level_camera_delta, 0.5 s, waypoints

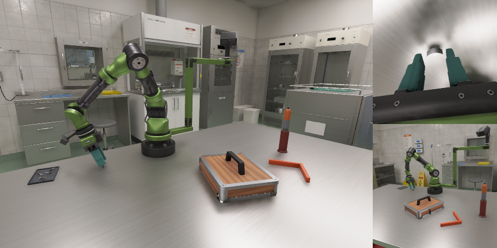R -345 354 761, 32 94 11, -34 0 94, 38. Camera 386, 0 25 97, 100 -1 0

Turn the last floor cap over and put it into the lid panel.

R503514501500500500497
